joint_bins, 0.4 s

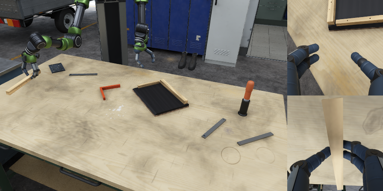R joints 36 31 83 -41 -95 -101, 536 -640 91, 18 -14 -97, 51 86 -3, 16, tips 0 -14 145, 12 19 146, -12 19 146. L joints -16 14 111 13 -91 101, 619 105 115, 51 31 -80, 12 -95 -29, 63, tips 0 41 145, 12 -40 146, -12 -40 147. Torso joints 521. Base. Camera 2000 -327 764, -81 24 -53, 28 96 0

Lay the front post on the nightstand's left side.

106 106 168 131 130 103 2 128 128 128 128 128 128 128 128 128 111 112 137 106 149 88 142 128 130 128 128 127 128 128 126 128 128 128 128 128
